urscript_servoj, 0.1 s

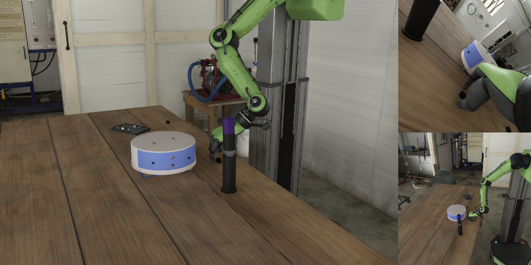R joints -36 39 87 -80 118, 82 -525 18, -24 -6 -97, -28 -95 13, 16, tips 15 26 124, 15 70 125, 6 43 74, -10 40 66. Torso joints 839. Base. Camera 1013 -1339 508, -75 59 -31, 62 79 -1
servoj([-0.6308, 0.6751, 1.5195, -1.3930, 2.0644])
rq_move(213)
set_thumb([0.015, 0.026, 0.124])
set_index([0.015, 0.070, 0.125])
set_middle([0.006, 0.043, 0.074])
set_ring([-0.010, 0.040, 0.066])
set_torso([0.839])
set_base([0.000, 0.000, 0.0000])

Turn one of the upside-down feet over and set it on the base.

servoj([-0.5697, 0.6595, 1.4704, -1.4589, 1.9384])
rq_move(210)
set_thumb([0.015, 0.024, 0.125])
set_index([0.015, 0.069, 0.125])
set_base([0.000, 0.000, 0.0005])
